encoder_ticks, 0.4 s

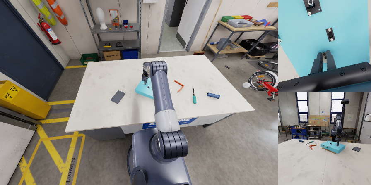R joints 0 76 43 0 61 -58, 686 3 82, -1 0 -100, -85 52 1, 13. Torso joints 586. Base. Head -6 54. Camera 15 146 842, 58 -6 -81, -10 -99 0
2044,2917,2534,2046,2743,1388,13,586,0,0,2048,1981,2662

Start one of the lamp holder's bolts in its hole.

2044,2915,2543,2045,2732,1388,19,586,0,0,2048,1980,2662
